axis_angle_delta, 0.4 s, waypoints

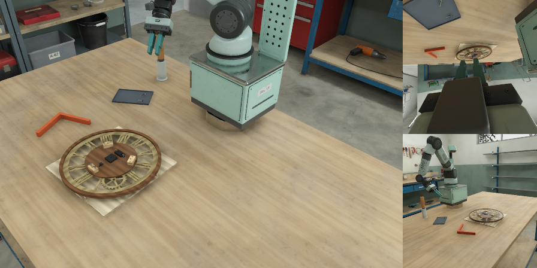R 117 -295 205, 60 35 -72, -50 87 0, 18. Camera 889 698 791, -57 -54 -62, -70 71 2

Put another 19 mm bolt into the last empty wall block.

position: 0.9 -2.7 -4.5; rotation: 0.09 -0.29 -0.95 24.5
